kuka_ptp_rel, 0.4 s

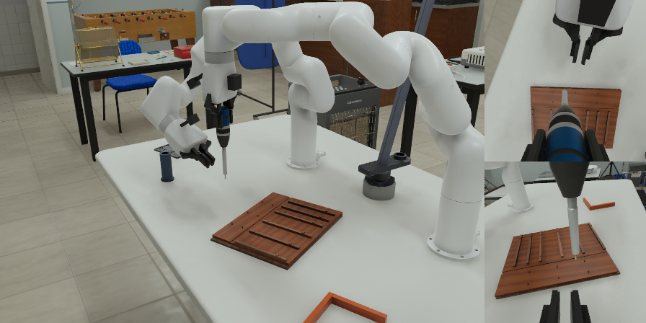R joints 6 26 -17 108 56 95 -137, 506 -204 165, -30 84 -45, 95 28 -11, 10. L joints 33 32 19 61 -9 89 -13, 493 -108 317, -1 -1 -100, -89 -46 2, 37. Camera 1018 978 688, -44 -81 -39, -88 48 -3

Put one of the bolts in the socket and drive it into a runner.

R: PTP_REL {A1 -0.99, A2 -4.86, A3 -4.94, A4 -1.71, A5 -10.61, A6 1.51, A7 14.91}
L: PTP_REL {A1 0.32, A2 -3.58, A3 -4.18, A4 5.99, A5 2.78, A6 -3.19, A7 24.20}
L: GRIP(27.5)
